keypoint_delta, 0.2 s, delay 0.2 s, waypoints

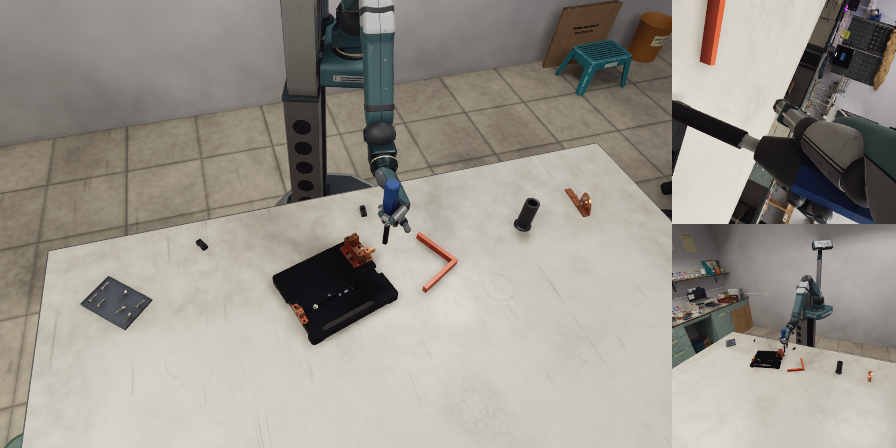R 102 856 708, -51 44 -74, 83 1 -56, 0, tips 66 96 78, 21 35 82, 5 31 72. Base. Camera 1047, 0 76 65, 100 0 0

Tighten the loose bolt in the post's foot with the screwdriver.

R441520519498500502498500502t497500502i501500489m501503489 B501500500
